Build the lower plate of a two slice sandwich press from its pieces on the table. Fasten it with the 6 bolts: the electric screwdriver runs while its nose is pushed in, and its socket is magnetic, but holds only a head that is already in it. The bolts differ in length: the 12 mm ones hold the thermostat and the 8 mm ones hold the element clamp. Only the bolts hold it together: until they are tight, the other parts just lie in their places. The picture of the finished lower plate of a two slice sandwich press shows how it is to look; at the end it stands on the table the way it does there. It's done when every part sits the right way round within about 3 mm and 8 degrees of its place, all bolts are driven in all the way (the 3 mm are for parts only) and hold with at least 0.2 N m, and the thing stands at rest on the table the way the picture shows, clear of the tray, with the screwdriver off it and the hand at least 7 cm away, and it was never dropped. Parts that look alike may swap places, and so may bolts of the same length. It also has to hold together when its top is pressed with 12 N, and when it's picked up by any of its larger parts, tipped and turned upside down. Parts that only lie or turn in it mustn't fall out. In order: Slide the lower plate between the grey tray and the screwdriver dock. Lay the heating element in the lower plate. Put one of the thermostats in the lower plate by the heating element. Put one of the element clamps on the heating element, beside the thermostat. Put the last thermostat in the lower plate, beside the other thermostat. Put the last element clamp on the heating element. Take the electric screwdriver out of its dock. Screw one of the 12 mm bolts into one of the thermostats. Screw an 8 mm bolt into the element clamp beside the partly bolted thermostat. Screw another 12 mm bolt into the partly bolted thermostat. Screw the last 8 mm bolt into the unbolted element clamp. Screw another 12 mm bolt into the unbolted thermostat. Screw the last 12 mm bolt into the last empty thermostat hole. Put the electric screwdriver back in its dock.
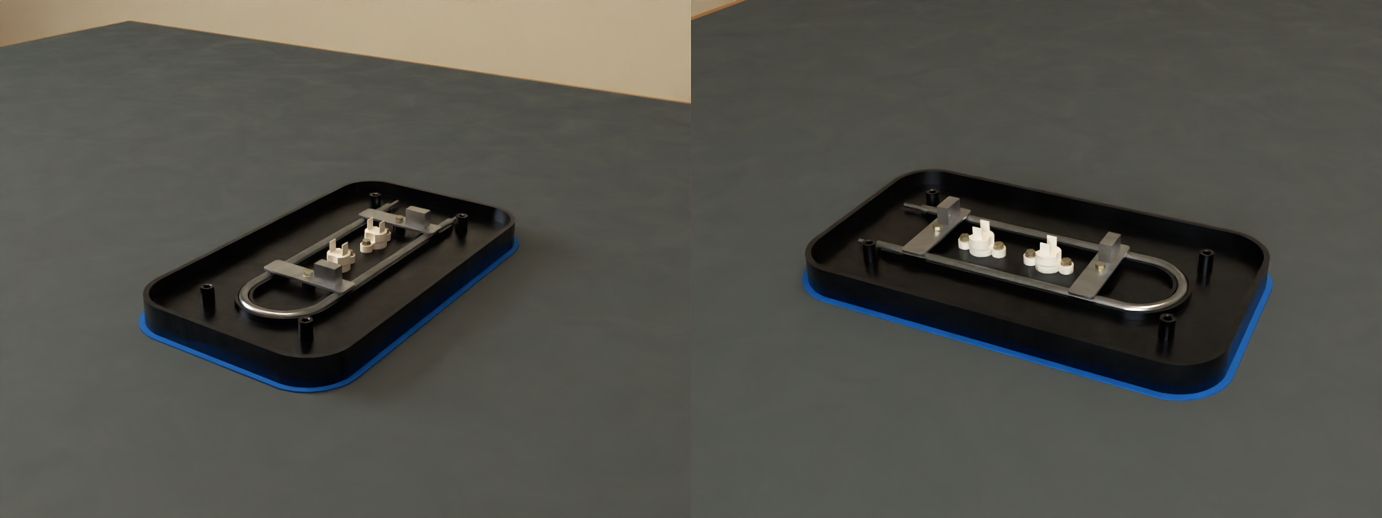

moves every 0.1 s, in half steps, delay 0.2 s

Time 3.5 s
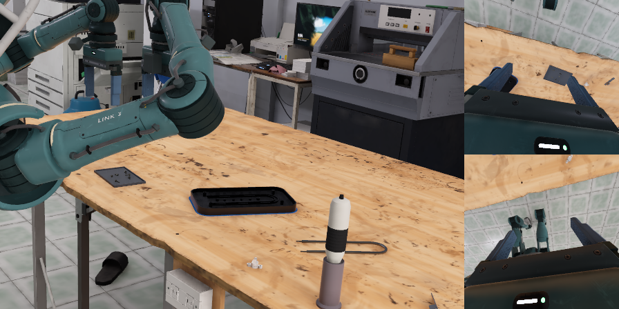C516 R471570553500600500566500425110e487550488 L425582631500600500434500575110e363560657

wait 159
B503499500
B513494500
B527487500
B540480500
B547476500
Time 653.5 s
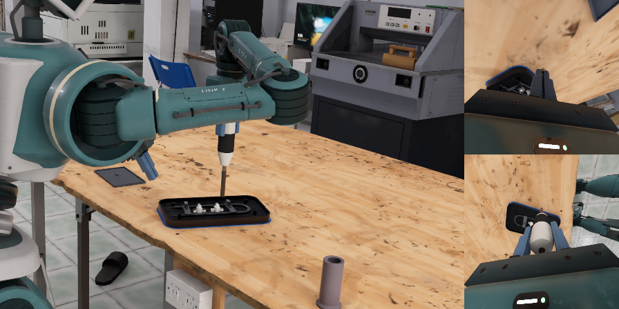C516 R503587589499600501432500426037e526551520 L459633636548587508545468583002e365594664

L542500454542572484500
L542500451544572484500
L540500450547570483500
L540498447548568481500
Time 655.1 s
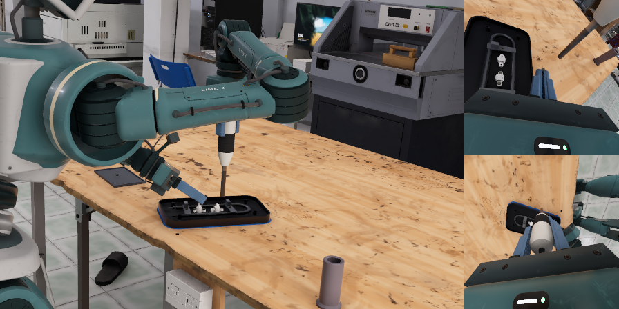C516 R503587589499600500432500426037e525550520 L493631595587548489499481402002e399593661

L529508485514510493500
L520508494504504498500
L514508497
L508504498
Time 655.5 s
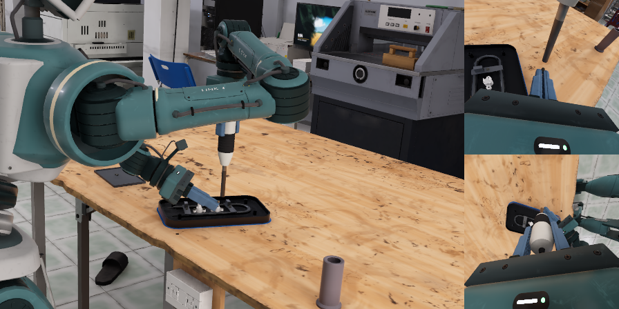C516 R503587589499600501432500426037e525550520 L501632590589543487485501401002e407592657

L503502499
hold
hold
hold
hold
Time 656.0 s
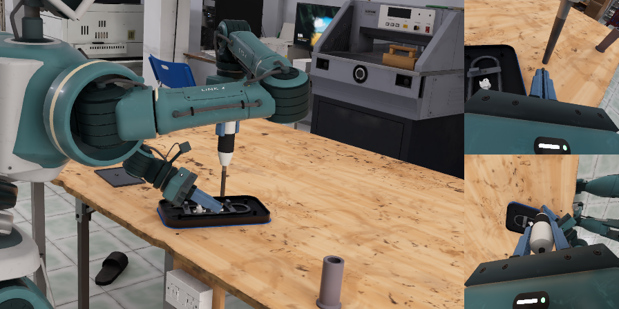C516 R503587589499600501432500426037e525550520 L502633590589543486485500401002e409593656

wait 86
R501502498
R499506497
R499508497
R500506500
R500506500
R500506500 L500498500
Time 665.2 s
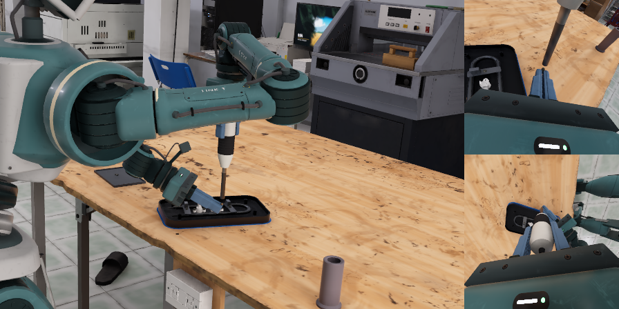C516 R503589589499600501432500426037e526551519 L502633590589543486485500401002e409593656

R500506500
R500506500
R500504500
R500504500
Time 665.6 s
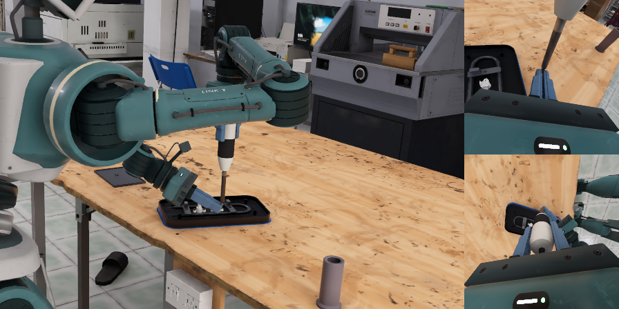C516 R503590589499600501432500426037e526552519 L502633590589543486485500401002e409593656

hold
R500496500
hold
hold
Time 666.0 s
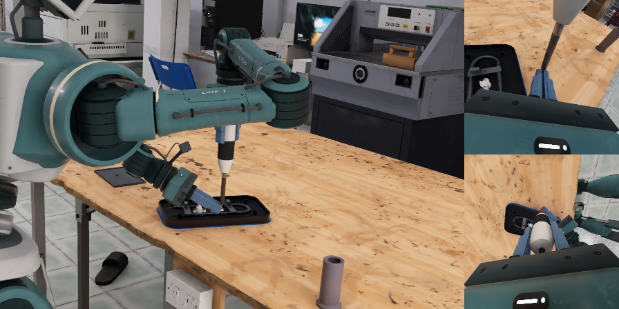C516 R503591589499600501432500426037e526552519 L502633590589543487485500401002e409593656

hold
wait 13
R497498501
R496500502
R496500502
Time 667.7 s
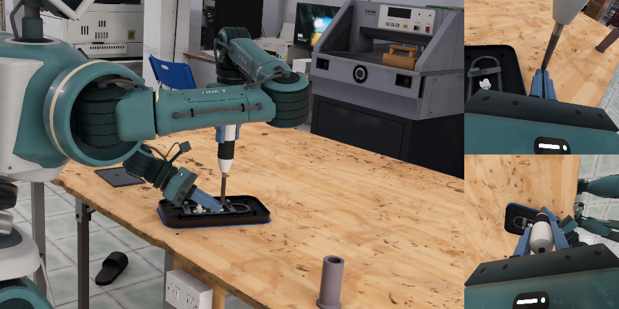C516 R503591589499600501432500426037e526552519 L502633590589543486485500401002e409593656

R496498499
R498498496
R501498496502498501500
R503498499501486503500
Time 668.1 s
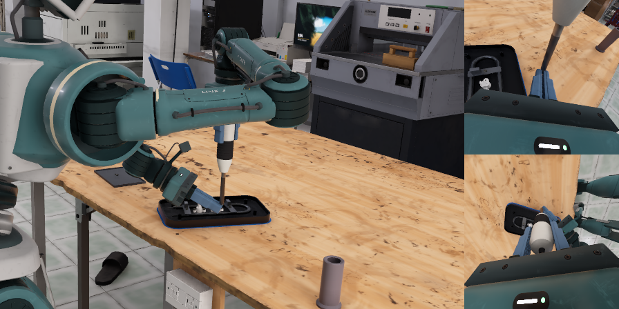C516 R502591589500600500432500426037e526552520 L502633590589543486485500401002e409593656

R503498502499470502500
R502498504500460500500
R499498504500460500500
R498498503500460500500
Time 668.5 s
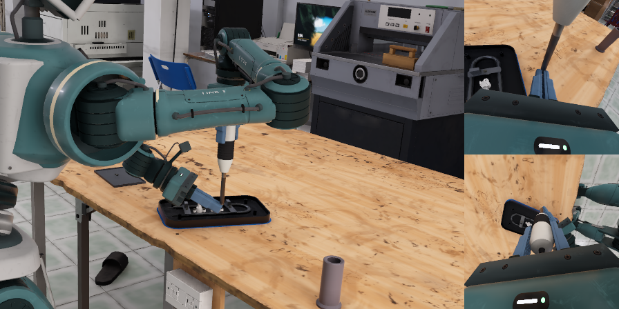C516 R503591589498600500443500418037e526553519 L502633590589543486485500401002e409593656

R496498502500460500500
R497498501502460501500
R498498499502462501500
R498498499502474501500
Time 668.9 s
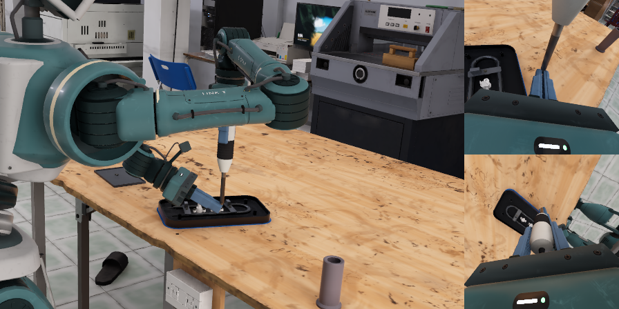C516 R503591590499600499470499405037e526553520 L502633590589543486485500401002e409593656

R500498500
hold
hold
Re501528506
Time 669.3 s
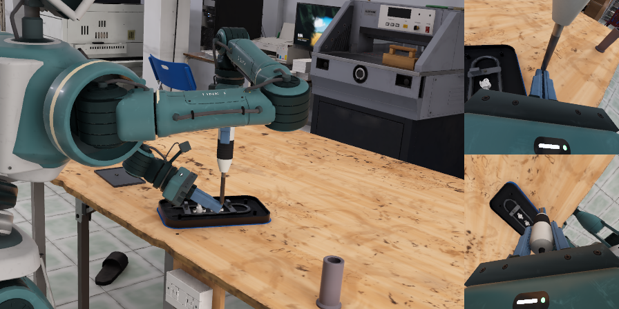C516 R503591590499600500485500401037e526554520 L502633590589543486485500401002e409593656

hold
hold
hold
hold
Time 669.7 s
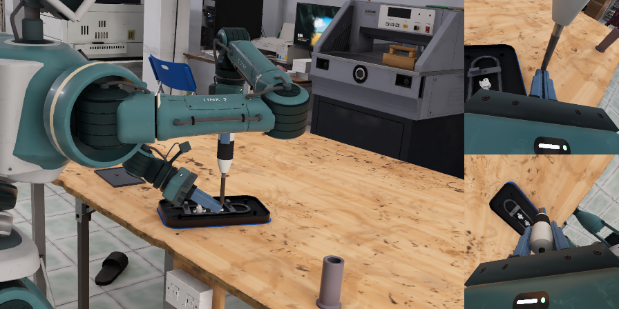C516 R503591590499600500484500401037e526558521 L502633590589543486485500401002e409593656

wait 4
R497498501502492501500
R497498501502476501500
R497500501500464500500
R498500499499460502500
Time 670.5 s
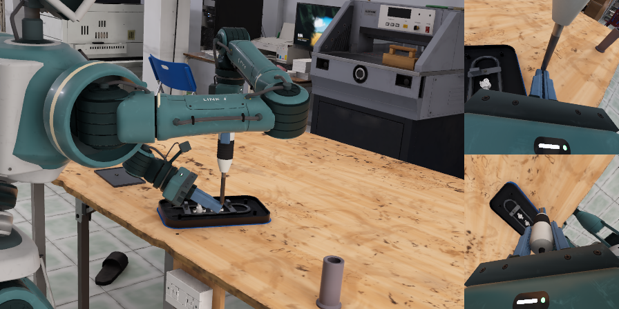C516 R503591590499600500486500401037e526558521 L502633590589543486485500401002e409593656

R501498498501460503500
R502498501501460503500
R501500503500460500500
R498500503500460500500
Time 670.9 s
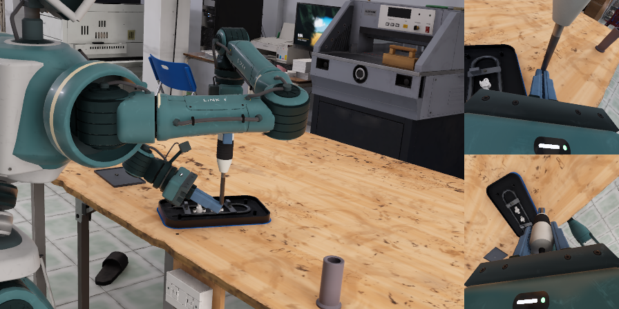C516 R503591590500600500514500401037e526558521 L502633590589543486485500401002e409593656

R497498501500468500500
hold
hold
R500500500501500503500
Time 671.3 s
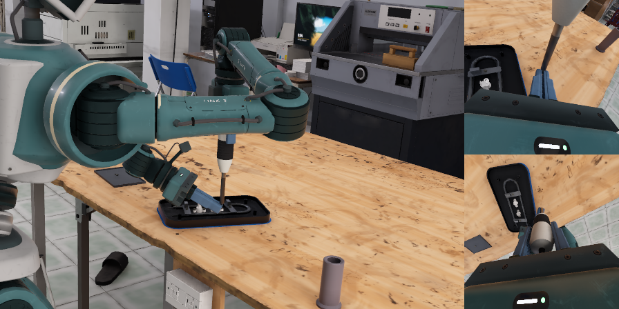C516 R503591590500600500540500408037e526559522 L502633590589543486485500401002e409593656

hold
hold
R497498501e501510503
hold
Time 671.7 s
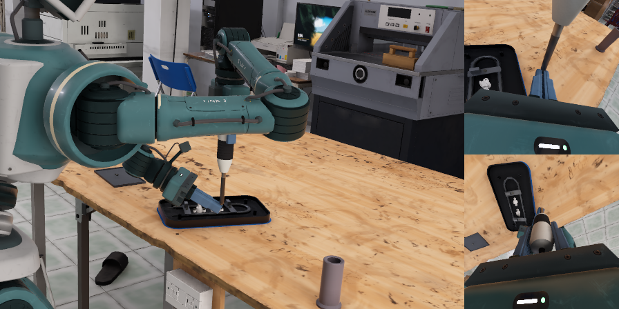C516 R503591590500600500542500409037e526559522 L502633590589543486485500401002e409593656

hold
L500500500
hold
hold
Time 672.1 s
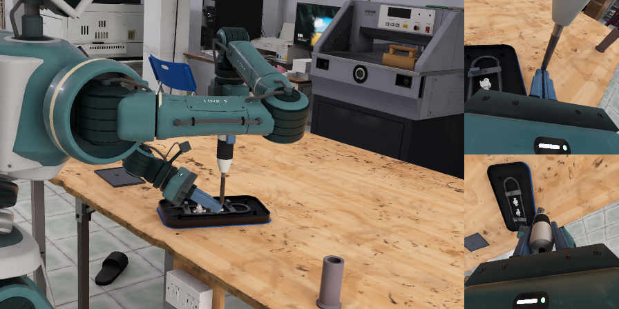C516 R502591590500600500542500409037e526560522 L502633590589543486485500401002e408592656

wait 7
R498500499500496500500
R497500501500482500500
R497500501499468502500
R498498499501460503500
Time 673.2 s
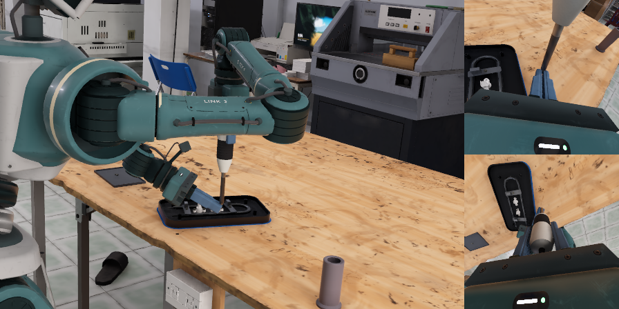C516 R502591590500600500544500410037e526560522 L502633590589543486485500401002e408592656

R499500497501460503500
R501500498499460502500
R501500503499460502500
R499498502499460502500
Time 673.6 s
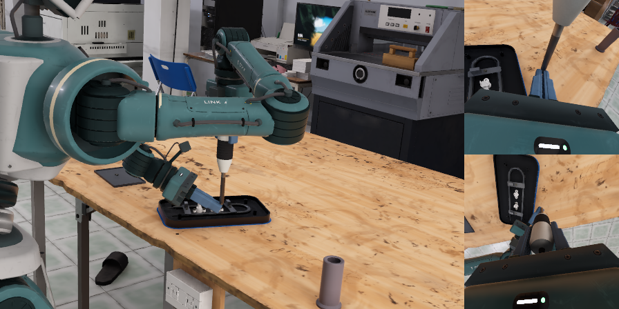C516 R502591590500600500567500426037e526560522 L502633590589543486485500401002e408592656

R497498501500464500500
R496500499500478500500
hold
hold
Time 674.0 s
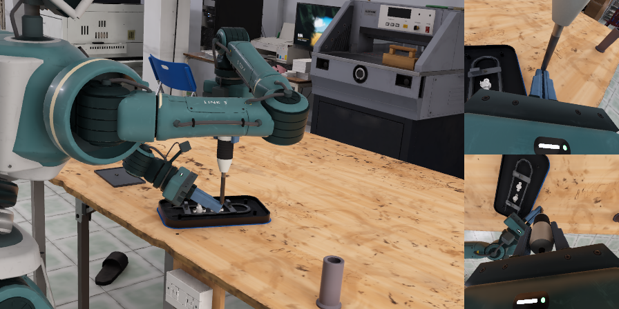C516 R502591590501600500584500446037e526561523 L502633590589543486485500401002e408592656

hold
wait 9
R498498499501506503500
R498498499501522503500
R498498499499534502500
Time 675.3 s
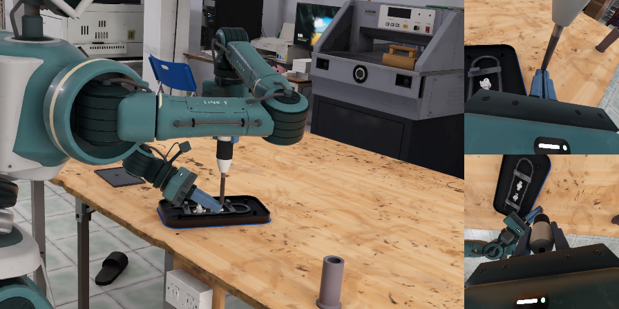C516 R502591591501600500585499447037e526561523 L502633590589543486485500401002e408592656

R498500499499540502500
R501500498499540502500
R503498499501540503500
R503498499499540502500
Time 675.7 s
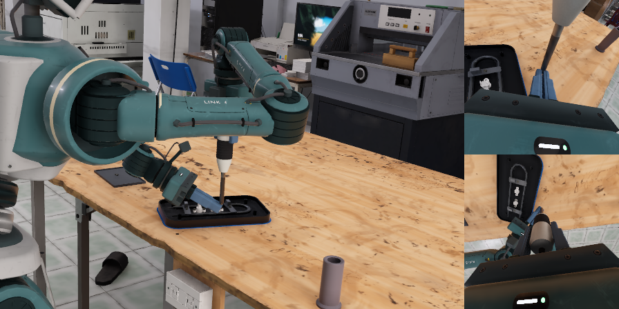C516 R502591590501600500569500428037e526561523 L502633590589543486485500401002e408592656

R500500500499542502500
R497500501500534500500
hold
hold
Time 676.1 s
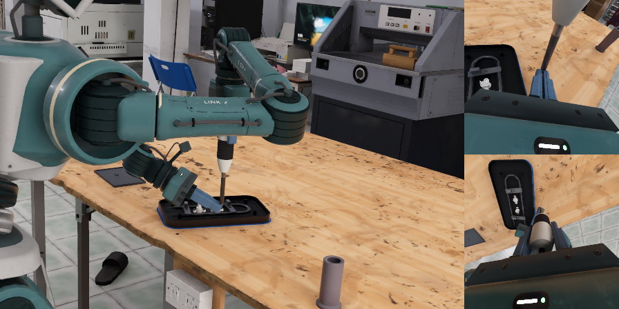C516 R503591590500600500545500411037e526561522 L502633590589543486485500401002e408592656

hold
hold
Re499516504
hold
hold
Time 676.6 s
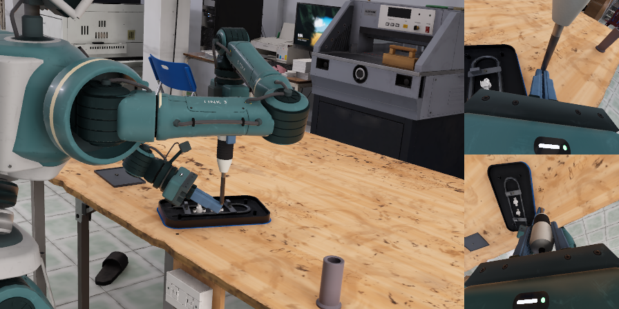C516 R502591590500600500542500409037e526560522 L502633590589543486485500401002e408592656

hold
hold
hold
hold
hold
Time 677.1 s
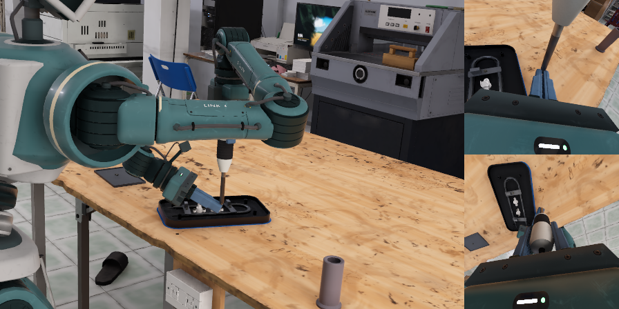C516 R502591590500600500542500409037e526562523 L502633590589543486485500401002e409593656

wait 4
R500498500501502503500
R498498499501514503500
R497498501500530500500
R498498499500538500500
R499498497501540503500
R502498497501540503500
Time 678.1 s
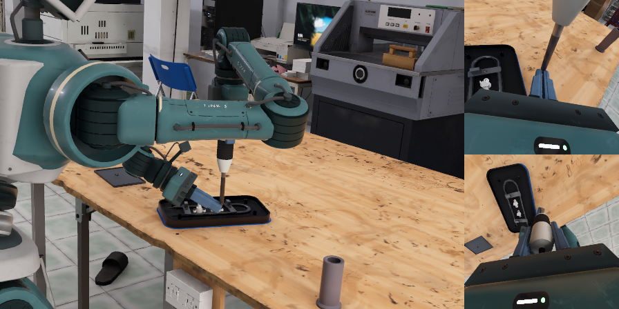C516 R502591590500600500532500405037e526562523 L502633590589543486485500401002e409593657

R503498499499540502500
R502498501500540500500
R497498501500538500500
R498498499500526500500
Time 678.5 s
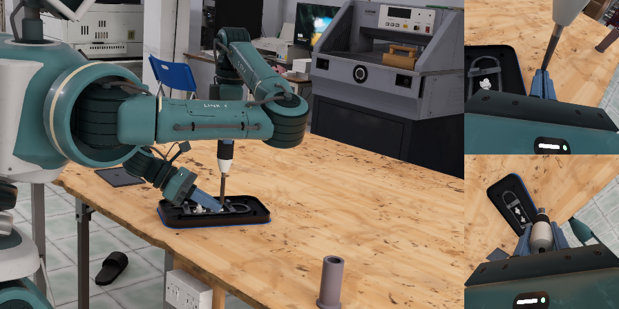C516 R503591590499600500504500400037e526562522 L502633590589543486485500401002e409593656

R498498499500512500500
R500498500
hold
hold
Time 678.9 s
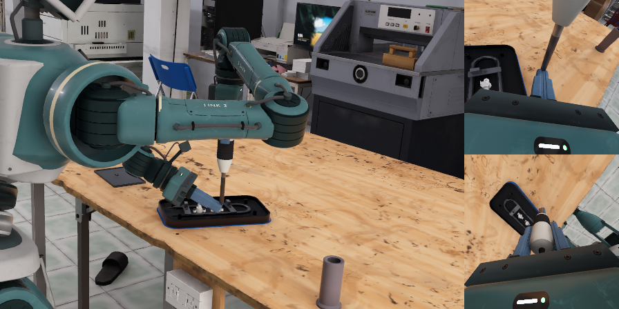C516 R503591590499600500484500401037e526562522 L502633590589543486485500401000e409593657

hold
hold
hold
hold
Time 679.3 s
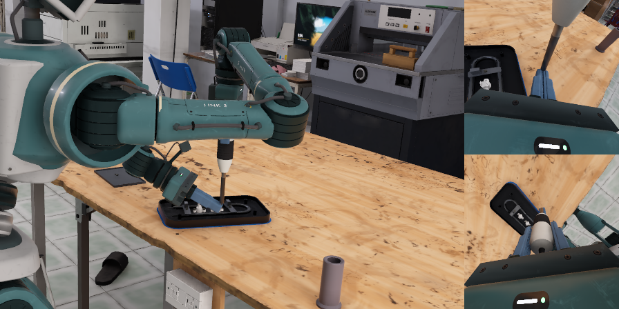C516 R503591590499600500484500401037e526562523 L502633590589543486485500401000e409593656

hold
hold
hold
hold
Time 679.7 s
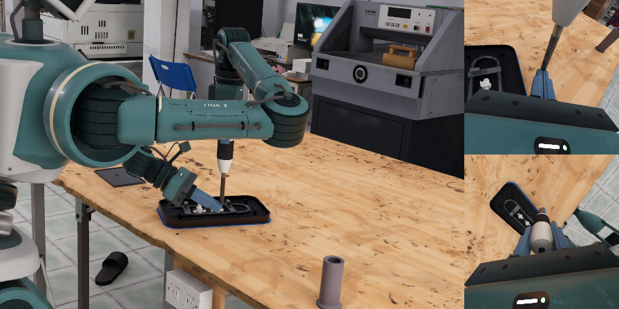C516 R503591590499600500484500401037e526562523 L502633590589543486485500401000e409593656

hold
L500500500500500500509
hold
hold
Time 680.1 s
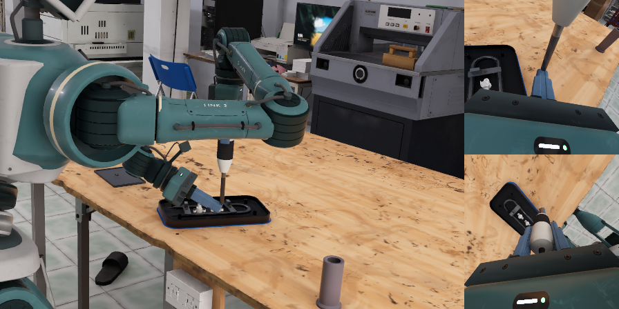C516 R503591590499600500484500401037e526562523 L502633590589543486485500401000e409593656

hold
hold
hold
R500496500
